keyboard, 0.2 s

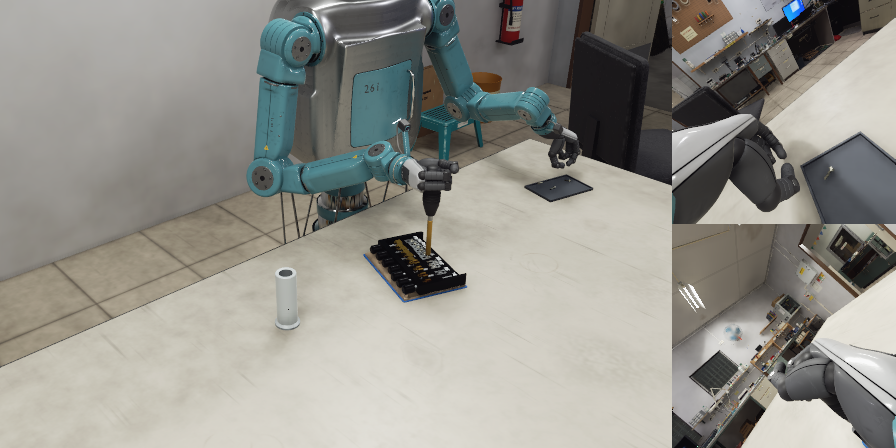R 253 606 1298, 95 -8 -31, -32 -4 -95, 0, tips 36 63 103, 19 34 72, 5 33 71. L 615 805 1785, 12 99 -12, -82 3 -57, 2, tips 18 -34 106, 19 -60 108, 6 -43 74. Base. Camera 823, 0 48 88, 100 0 0

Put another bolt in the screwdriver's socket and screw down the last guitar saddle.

R> d1 f3
